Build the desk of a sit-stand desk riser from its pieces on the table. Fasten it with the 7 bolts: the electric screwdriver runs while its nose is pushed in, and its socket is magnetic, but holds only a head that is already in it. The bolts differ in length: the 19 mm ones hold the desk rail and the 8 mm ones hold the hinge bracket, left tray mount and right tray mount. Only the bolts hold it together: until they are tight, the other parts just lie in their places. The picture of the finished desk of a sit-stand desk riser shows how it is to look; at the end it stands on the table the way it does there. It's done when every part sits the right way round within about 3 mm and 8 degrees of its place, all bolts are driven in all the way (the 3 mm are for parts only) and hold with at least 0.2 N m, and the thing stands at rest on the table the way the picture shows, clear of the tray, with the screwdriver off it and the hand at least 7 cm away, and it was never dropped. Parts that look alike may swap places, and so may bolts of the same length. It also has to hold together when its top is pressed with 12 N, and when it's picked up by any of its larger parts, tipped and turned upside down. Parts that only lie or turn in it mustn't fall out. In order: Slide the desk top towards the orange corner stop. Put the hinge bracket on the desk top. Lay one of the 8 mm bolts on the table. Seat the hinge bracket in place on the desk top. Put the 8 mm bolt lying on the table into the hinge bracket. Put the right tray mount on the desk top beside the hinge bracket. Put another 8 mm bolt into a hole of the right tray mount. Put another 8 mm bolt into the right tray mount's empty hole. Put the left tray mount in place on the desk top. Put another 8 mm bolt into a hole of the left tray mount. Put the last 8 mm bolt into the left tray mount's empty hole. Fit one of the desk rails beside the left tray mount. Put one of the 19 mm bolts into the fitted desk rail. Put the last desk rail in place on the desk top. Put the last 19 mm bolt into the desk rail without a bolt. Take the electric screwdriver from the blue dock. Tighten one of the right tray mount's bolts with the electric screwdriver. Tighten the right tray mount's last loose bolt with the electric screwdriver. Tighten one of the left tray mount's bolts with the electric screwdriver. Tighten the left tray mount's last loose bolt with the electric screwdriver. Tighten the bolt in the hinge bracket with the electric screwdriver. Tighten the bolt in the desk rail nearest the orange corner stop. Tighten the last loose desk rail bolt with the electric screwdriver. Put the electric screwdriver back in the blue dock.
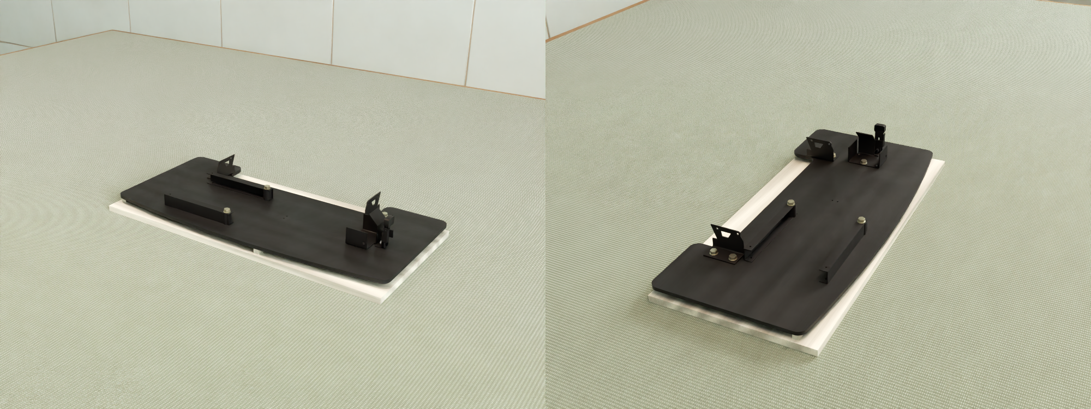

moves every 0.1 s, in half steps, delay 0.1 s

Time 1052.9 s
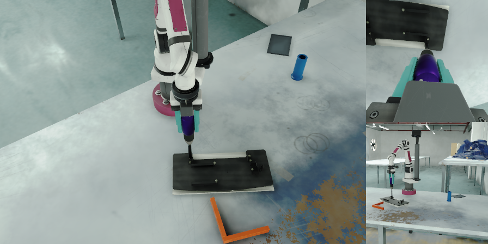C549 R494673388500600501400500500037

hold
R497500496
R497500496
R497500496
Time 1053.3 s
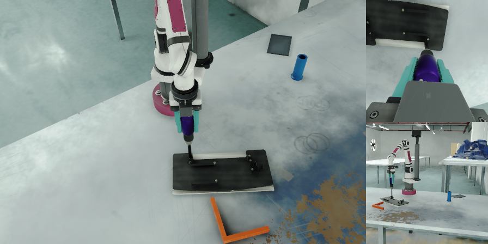C549 R494672388500600502400500500037

hold
hold
hold
R499500497
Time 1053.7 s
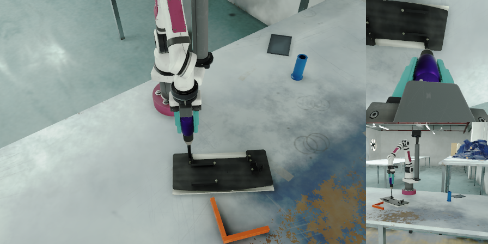C549 R494672388500600502400500500037

hold
hold
hold
hold
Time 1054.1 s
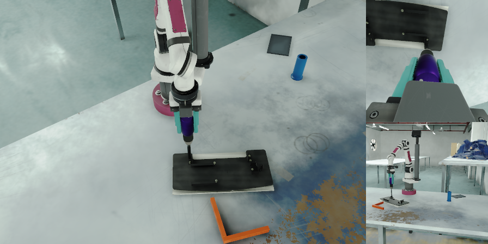C549 R494672388500600502400500500037

hold
hold
hold
hold
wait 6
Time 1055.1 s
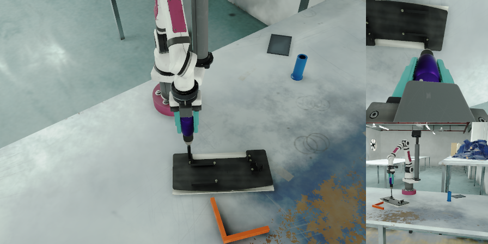C549 R494672388500600502400500500037

hold
hold
hold
hold
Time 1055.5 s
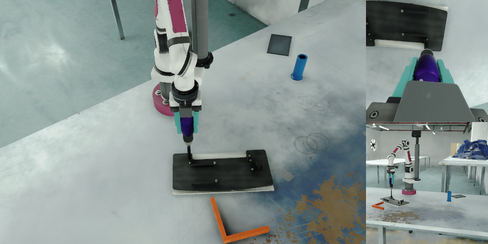C549 R494673388499600501400499500037

hold
hold
hold
hold
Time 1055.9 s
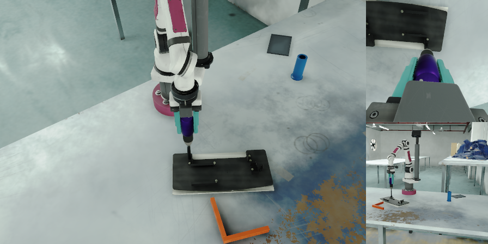C549 R494673387499600501400499500037

hold
hold
hold
hold
